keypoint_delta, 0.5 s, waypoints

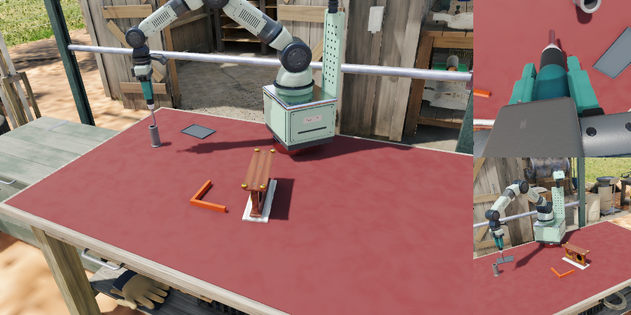R -383 490 1391, 1 100 0, -3 0 100, 34. Camera 760, -3 50 87, 100 7 0

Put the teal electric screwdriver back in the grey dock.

R470512578496501509503501489
